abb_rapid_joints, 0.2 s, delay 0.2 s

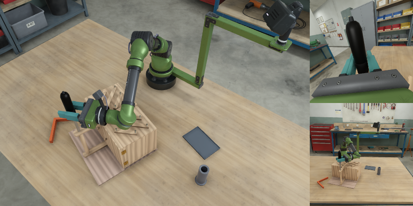R joints -18 45 11 72 -134 112 -101, 582 27 1067, 47 -88 0, -88 -47 0, 34. Camera 813 622 1745, -50 -41 -76, -63 77 0
MoveAbsJ [-18.0,44.8,11.2,71.7,-134.4,111.5,-100.6], vmax, fine, tool0;
g_MoveTo 34.3;

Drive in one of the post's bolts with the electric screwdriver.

MoveAbsJ [-18.1,45.3,11.0,71.7,-134.3,111.7,-100.2], vmax, fine, tool0;
g_MoveTo 0.7;
